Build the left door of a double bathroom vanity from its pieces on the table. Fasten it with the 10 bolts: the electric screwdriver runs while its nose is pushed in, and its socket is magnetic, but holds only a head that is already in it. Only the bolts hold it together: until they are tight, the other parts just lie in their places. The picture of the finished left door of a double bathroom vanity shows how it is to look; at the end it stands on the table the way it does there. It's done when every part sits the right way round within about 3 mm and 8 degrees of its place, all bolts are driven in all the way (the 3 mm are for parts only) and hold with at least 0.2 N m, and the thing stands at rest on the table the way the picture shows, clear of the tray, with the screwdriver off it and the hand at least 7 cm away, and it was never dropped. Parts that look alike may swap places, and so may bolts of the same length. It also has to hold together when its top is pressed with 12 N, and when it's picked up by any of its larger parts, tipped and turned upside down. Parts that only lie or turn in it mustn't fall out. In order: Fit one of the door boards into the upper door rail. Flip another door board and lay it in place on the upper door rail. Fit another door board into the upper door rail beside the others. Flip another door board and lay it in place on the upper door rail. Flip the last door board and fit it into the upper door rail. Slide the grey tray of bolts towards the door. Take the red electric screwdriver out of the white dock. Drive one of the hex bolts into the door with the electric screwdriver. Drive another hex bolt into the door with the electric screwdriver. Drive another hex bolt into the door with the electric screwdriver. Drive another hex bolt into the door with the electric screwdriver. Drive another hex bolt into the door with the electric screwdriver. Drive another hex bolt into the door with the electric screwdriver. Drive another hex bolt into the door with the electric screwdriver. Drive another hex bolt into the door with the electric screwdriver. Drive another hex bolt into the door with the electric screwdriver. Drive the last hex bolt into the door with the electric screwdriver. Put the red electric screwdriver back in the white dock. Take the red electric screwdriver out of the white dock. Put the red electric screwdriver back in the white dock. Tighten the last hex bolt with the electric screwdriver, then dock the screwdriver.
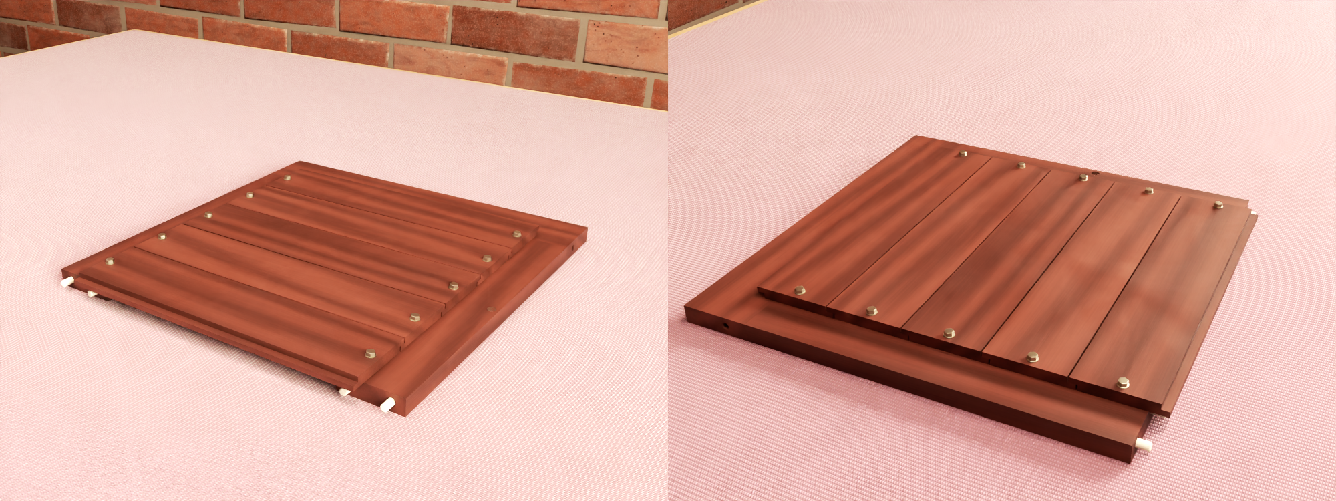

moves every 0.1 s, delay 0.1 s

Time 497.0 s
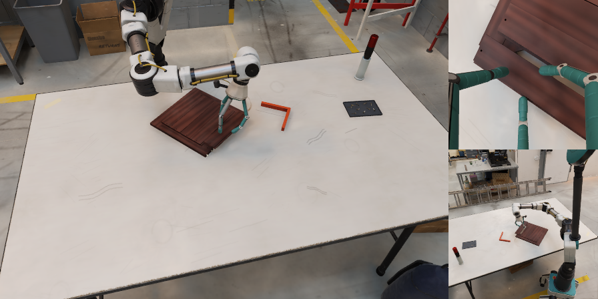C549 R501741491473593474554537575055t500468700i530518700m470517700e433678492

hold
hold
hold
Rm545495486
hold
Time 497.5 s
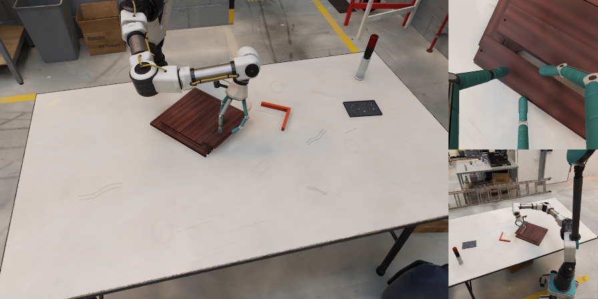C549 R501741491473593475554537576055t500468700i530518700m470517700e433679492

hold
Rm544494486
hold
hold
hold
Rm544493486
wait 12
Rm544492486
hold
hold
hold
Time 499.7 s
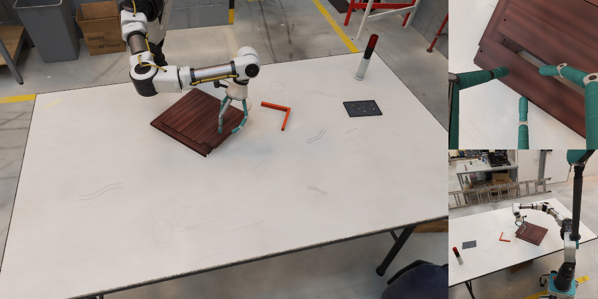C549 R501741491473593475554537576055t500468700i530518700m470518700e433679492

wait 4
Rm543492486
hold
R500499501
R499503500502501498500e494498498
R497507499504501497500
R496509498505501496500m543492487e487496496
R496509498
R498508500502500498500
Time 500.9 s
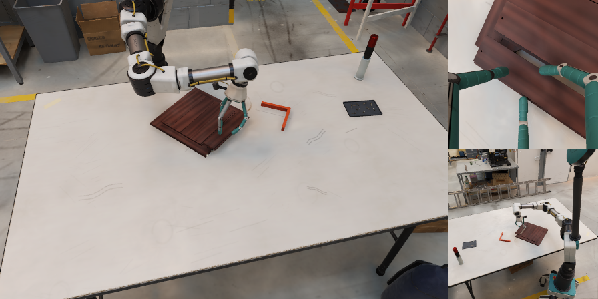C549 R501743490475594478556532576055t500468700i530518700m470518700e430677491

R499507501
hold
hold
hold
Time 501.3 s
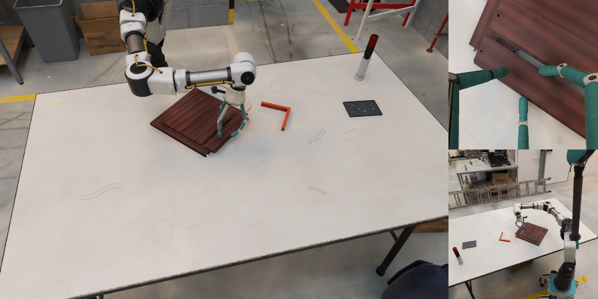C549 R501746490476595479556531577055t500468700i530518700m470518700e429678491

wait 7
R499499501
R499499500t500496500i459495488m540494488
Ri460496488m539494488
R498499499
Rt500496500i475498492m525497492
